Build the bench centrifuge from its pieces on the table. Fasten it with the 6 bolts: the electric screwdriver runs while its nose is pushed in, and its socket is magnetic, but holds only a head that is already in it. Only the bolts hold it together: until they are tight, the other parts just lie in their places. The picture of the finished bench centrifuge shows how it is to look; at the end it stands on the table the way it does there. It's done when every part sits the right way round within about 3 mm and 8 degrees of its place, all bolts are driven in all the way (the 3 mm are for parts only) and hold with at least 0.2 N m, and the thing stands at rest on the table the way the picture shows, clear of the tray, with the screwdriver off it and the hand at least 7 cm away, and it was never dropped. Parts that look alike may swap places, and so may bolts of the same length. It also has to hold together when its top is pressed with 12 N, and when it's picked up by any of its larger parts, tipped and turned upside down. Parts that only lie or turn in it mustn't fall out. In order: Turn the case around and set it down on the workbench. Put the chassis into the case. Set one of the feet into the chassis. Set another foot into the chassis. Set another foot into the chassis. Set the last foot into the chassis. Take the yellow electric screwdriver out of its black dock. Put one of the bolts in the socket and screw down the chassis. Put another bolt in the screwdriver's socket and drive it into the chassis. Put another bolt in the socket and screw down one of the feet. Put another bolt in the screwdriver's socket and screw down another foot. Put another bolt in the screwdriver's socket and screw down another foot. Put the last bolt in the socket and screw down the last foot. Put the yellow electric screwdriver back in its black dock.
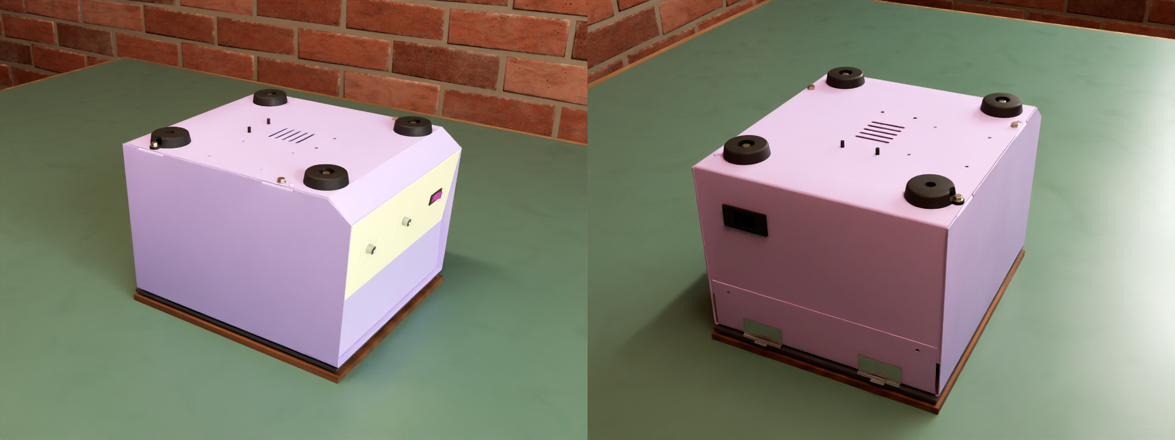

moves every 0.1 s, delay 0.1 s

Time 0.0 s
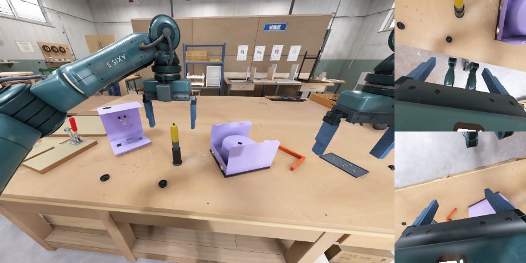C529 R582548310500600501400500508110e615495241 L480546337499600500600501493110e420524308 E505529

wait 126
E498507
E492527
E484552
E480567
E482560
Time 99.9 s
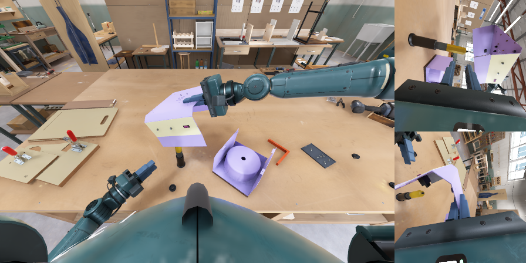C546 R489565345413537533468408521001e602522296 L457622320563499577499400499025e405601206 E500546

R496496499506513511500e482477503
R497496501506514510500e482488506
R498497501506514510500 L500500500
R499497501506512509500
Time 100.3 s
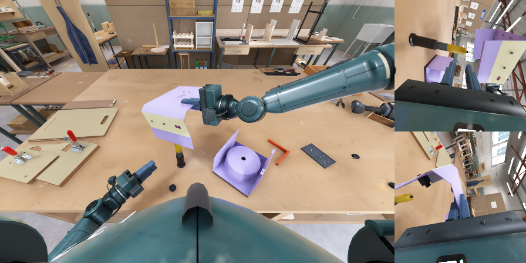C546 R488565345418522553486403519001e594510297 L457622319563500578499400500025e405601206 E500546

R499497500505509507500
R499497500504505505500
hold
hold
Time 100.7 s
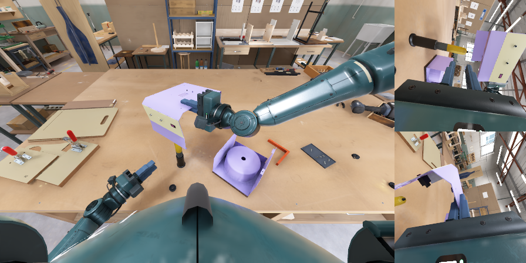C546 R488565345424513564496401515001e589512300 L457622320563500578499400500025e405601206 E500546

hold
hold
hold
B500499500
R500497499502500502500 B499496500
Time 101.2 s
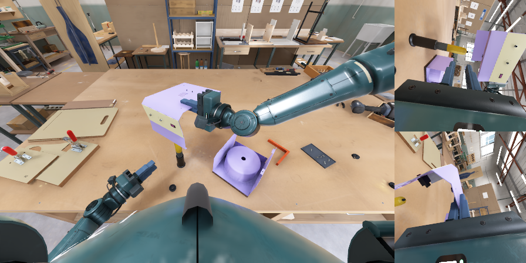C546 R488565345424513564496401515001e589512300 L457622320563500578499400500025e405601206 E500546

B497491500
R501498499 B496486500
B495482500
B494478500
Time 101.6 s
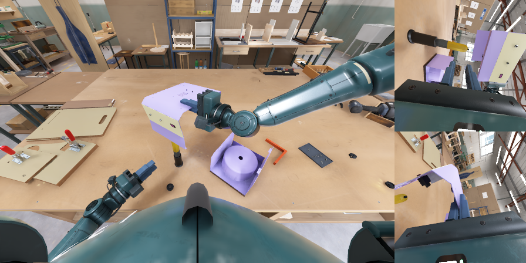C546 R488565345424513564496401515001e588512301 L457622320563499577499400500025e404601206 E500546

B493475500
R501497499 B493471500
B492469500
B491466500
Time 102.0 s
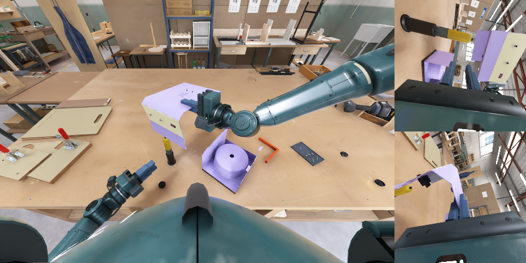C546 R488565345424513564496401515001e587512301 L457622320563499577499400500025e403601206 E500546

B490465501
B490463501
B490462500
B490461500
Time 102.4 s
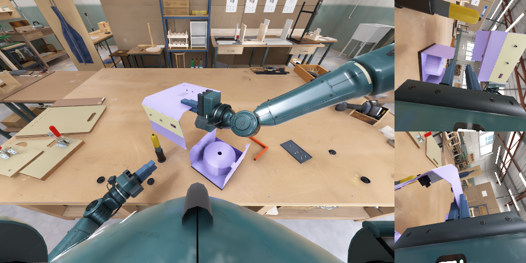C546 R488565345424513564496401515001e587512301 L457622320563499578499400500025e403601207 E500546

B490461500
B490462500
B490464500
B490466500
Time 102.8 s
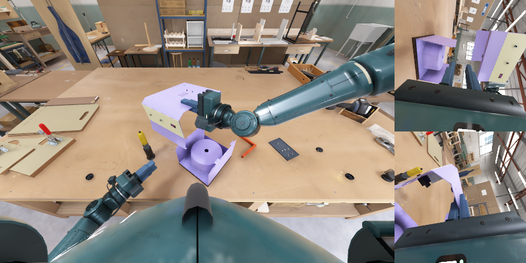C546 R488565345424513564496401515001e587512301 L457622320563500578499400500025e403601206 E500546

B491468500
B492470500
B493473500
B494477500
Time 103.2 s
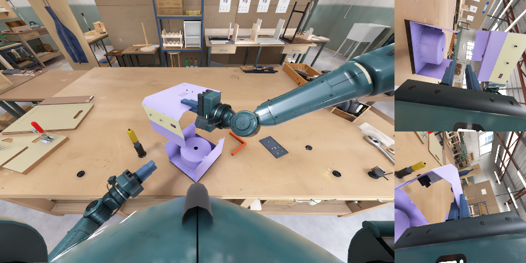C546 R488565345424513564496401515001e587512301 L457622320563500578499400500025e403601206 E500546

B495481500
B496485501
B497489501
B498493500
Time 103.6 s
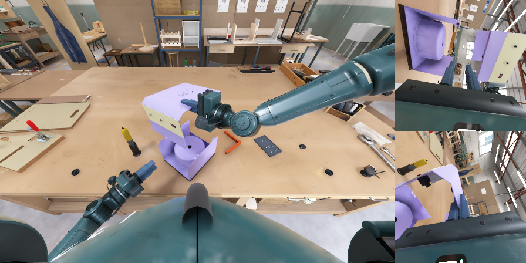C546 R488565345424513564496401515001e588512301 L457622320563500578499400500025e404601206 E500546

hold
hold
hold
hold
